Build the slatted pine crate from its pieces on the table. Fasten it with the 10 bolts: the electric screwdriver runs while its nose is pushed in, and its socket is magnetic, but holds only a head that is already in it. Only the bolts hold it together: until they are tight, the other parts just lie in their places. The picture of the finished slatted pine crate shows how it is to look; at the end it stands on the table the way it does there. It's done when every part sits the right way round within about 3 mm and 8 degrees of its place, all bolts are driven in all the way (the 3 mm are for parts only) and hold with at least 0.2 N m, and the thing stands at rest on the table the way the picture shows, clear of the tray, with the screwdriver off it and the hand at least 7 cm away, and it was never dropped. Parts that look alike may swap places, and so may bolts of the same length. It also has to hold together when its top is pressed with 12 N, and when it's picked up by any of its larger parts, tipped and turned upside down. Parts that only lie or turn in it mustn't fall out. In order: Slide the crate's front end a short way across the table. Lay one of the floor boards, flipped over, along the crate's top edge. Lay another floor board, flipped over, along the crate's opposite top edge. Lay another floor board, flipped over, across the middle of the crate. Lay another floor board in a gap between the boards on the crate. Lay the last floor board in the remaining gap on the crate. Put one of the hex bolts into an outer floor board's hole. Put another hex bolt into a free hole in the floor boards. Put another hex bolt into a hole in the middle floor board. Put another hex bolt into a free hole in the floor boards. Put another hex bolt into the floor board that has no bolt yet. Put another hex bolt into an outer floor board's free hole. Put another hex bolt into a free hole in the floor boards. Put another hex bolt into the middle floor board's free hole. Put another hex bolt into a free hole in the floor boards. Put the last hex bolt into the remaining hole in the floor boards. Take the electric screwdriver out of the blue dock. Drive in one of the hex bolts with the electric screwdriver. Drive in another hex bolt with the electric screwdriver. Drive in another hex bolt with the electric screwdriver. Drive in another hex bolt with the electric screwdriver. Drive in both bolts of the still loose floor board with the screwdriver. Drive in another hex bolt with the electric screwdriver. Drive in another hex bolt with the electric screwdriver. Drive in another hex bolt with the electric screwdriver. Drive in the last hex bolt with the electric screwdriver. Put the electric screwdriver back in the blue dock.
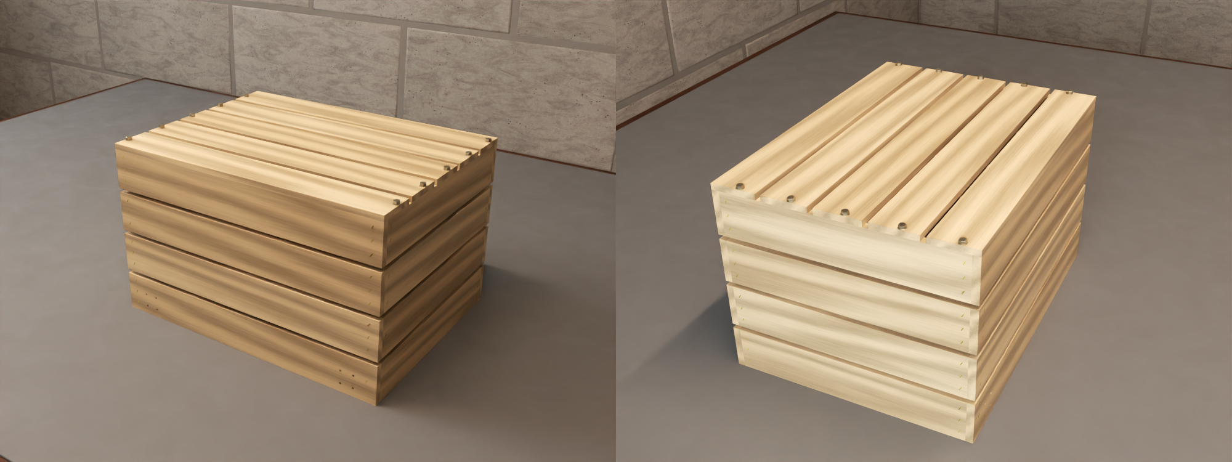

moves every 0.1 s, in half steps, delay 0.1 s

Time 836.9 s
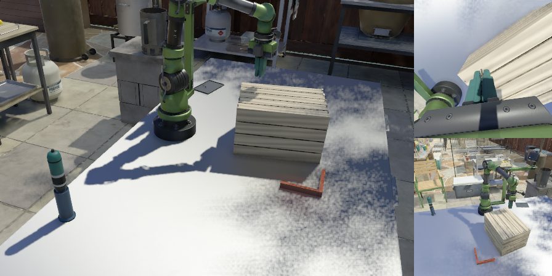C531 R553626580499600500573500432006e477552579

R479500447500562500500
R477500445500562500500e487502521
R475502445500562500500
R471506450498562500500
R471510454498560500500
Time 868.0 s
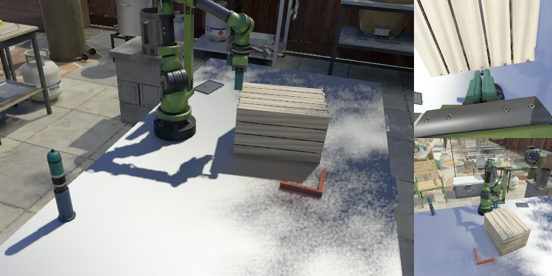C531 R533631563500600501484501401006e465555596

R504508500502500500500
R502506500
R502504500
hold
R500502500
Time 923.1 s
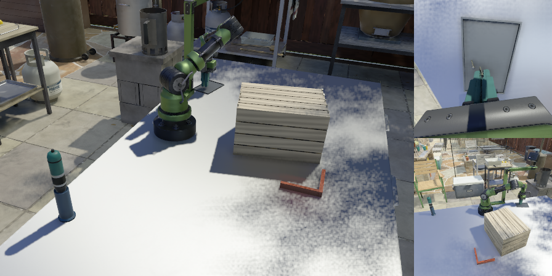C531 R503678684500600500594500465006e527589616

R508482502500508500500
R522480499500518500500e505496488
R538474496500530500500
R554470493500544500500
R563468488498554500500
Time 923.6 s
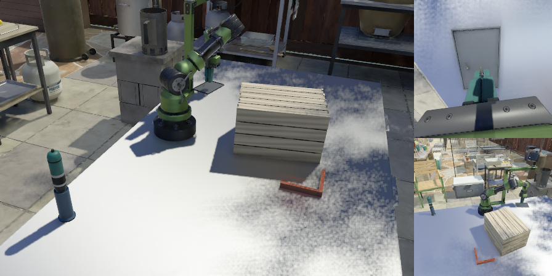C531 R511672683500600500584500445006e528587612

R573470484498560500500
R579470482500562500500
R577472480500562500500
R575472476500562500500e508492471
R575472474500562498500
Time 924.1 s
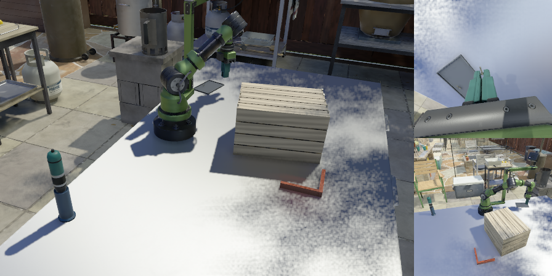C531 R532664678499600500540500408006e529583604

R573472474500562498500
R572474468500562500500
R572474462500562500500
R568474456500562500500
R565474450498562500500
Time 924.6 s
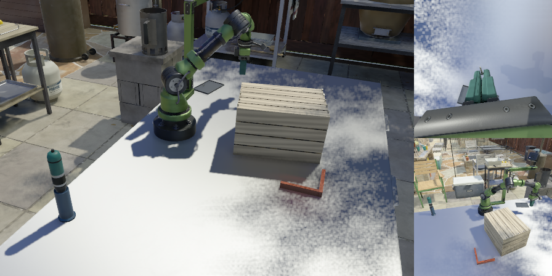C531 R551656669499600501482501402006e530580597

R565472448498562500500e502492470
R563470448500562500500
R559472447500560500500
R555472443500562500500
R551472439500562500500
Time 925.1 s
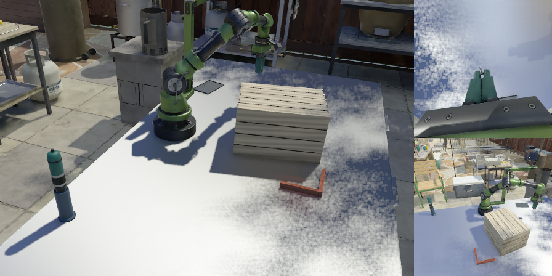C531 R570648653500600501426500433006e529577589

R549474437500562500500
R544476433498562500500
R540474430498562500500
R534472426500562500500
R530472426500562500500
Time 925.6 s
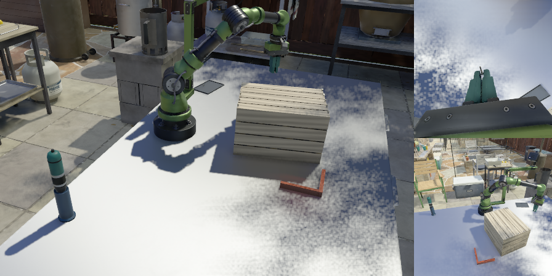C531 R580641637500600501402500480006e526573581

R522476423500560500500e484484465
R515476417498562500500
R511472417498562500500
R509470417500562500500
R499472418500562500500
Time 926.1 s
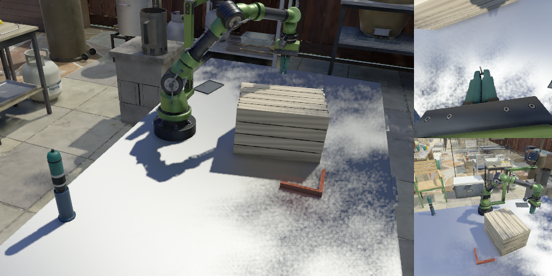C531 R585634615501600501407500537006e520567573

R487474419500562500500
R475472419500562500500
R468474420500562502500
R456480422498560502500
R446486425498560500500
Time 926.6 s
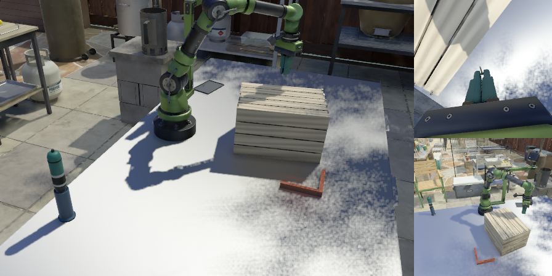C531 R577627591501600500448500585006e505559568

R436488429500562500500
R428492434500562502500
R422502436500562502500
R419510442500562500500
R423516454500556500500
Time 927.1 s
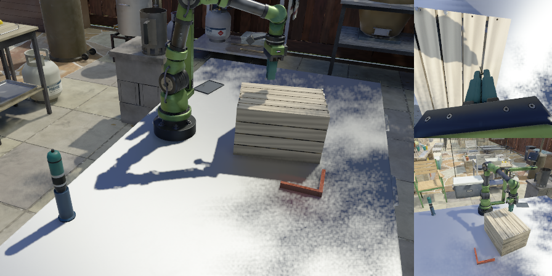C531 R557627573502600500504500600006e482552575

R434518464500548502500
R448520473500538502500
R465522482498526502500
R481520489498514502500
R494514496500504500500
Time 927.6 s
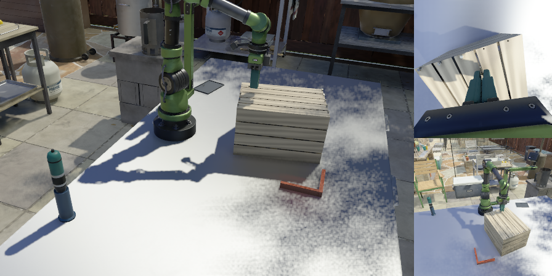C531 R547632567500600499530500595006e473552580

R498508500
R500502500
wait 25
R500502500
R502508500
R504512500
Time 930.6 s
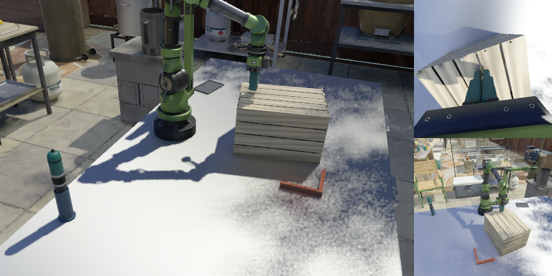C531 R547633567501600500530500595006e474552580

R502512500
R500510498
R500510498
R502508498500500500514
R502504500500500500507
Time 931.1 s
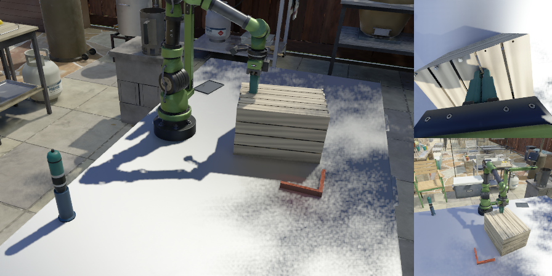C531 R547636567501600500530500595006e475552579

hold
R500502500
hold
hold
hold
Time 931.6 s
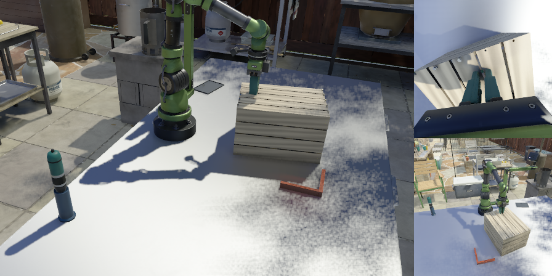C531 R547636567501600500530500595013e475552579

hold
hold
hold
hold
hold
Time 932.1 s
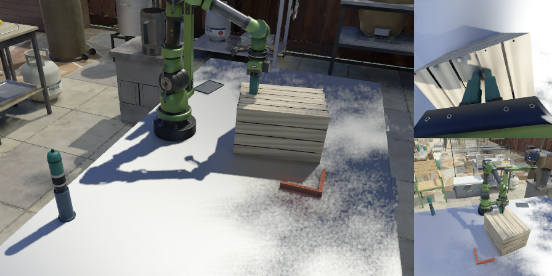C531 R547636567501600500530500595013e475552579

hold
hold
hold
hold
hold
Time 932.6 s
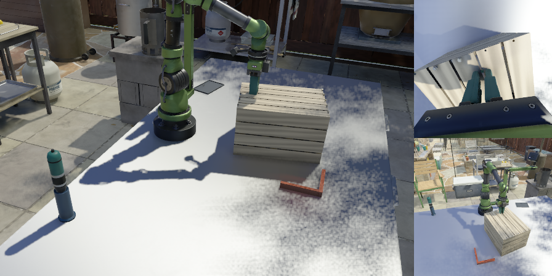C531 R547636567501600500530500595013e475552579

hold
hold
hold
hold
hold
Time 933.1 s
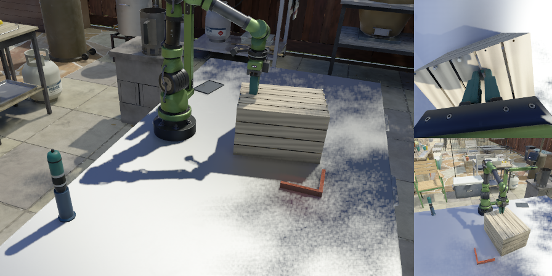C531 R547636567501600500530500595013e475552579

hold
hold
hold
hold
hold
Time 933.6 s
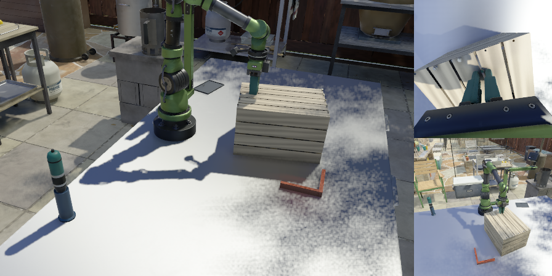C531 R547636567501600500530500595013e475552579

hold
hold
hold
R502500498
R498500500
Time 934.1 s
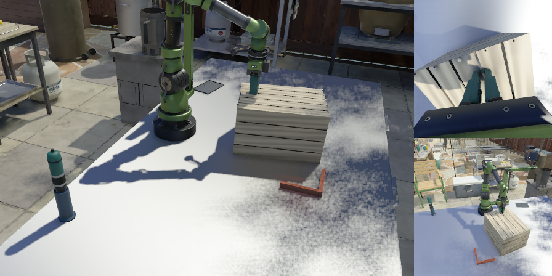C531 R547636567501600500530500595013e475552579

R494500500
R494500502
R496504502
hold
hold
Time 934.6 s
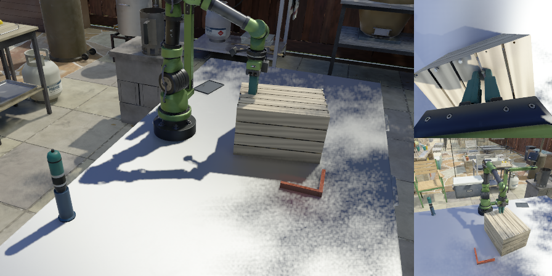C531 R547636567501600499530500595013e474552580

R498504502500500500487
hold
hold
hold
hold
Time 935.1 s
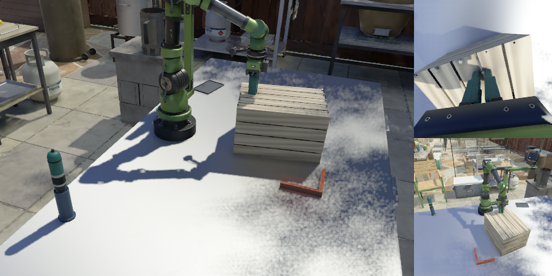C531 R547636567501600499530500595011e474552580

hold
hold
hold
hold
hold
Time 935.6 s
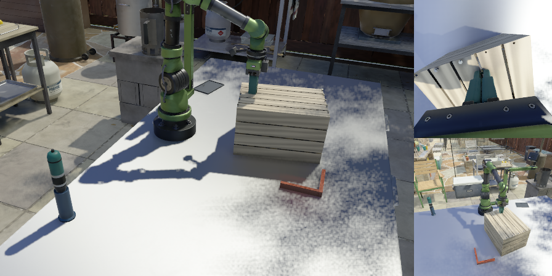C531 R547636567501600499530500595006e474552580

hold
hold
hold
hold
hold
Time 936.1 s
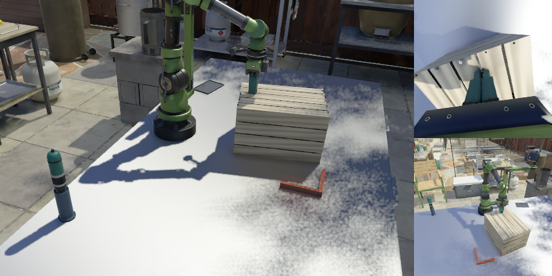C531 R547636567501600499530500595006e474552580

hold
hold
hold
hold
hold
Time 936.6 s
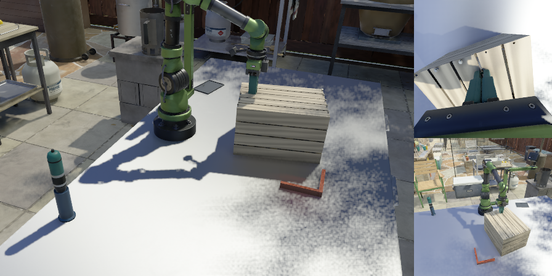C531 R547636567501600499530500595006e474552580

hold
hold
hold
R500502500
R502498500
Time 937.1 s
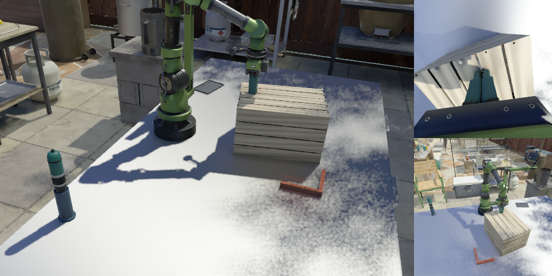C531 R547636567501600499530500595006e474552580

R502494500
R500488500
R500484498
R500482498
R500486500
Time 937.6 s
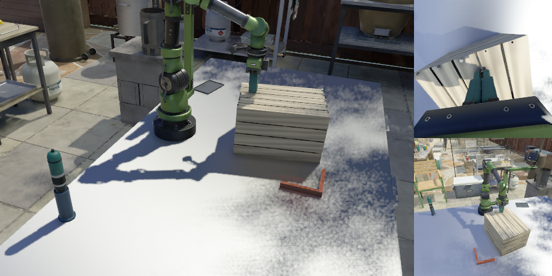C531 R547633567501600499530500595006e473552580

R500492502
R496494504
R490492507
R481492513
R475494519
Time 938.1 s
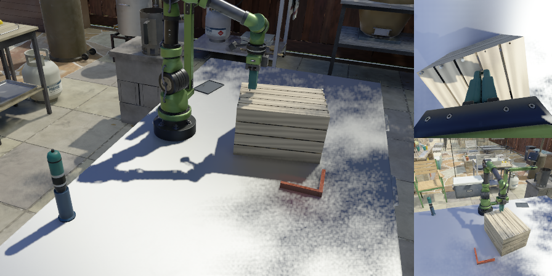C531 R545631568501600499530500596006e470552583

R475498521
R477500519e475506527
R481500515
R486502509
hold
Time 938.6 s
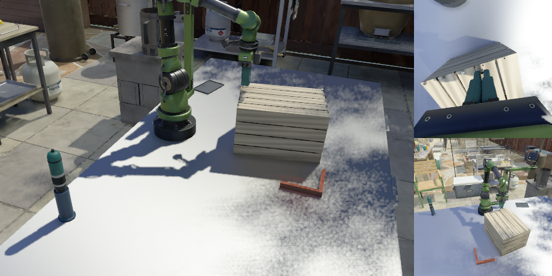C531 R539630573501600499530500595006e465553588

hold
hold
hold
hold
hold
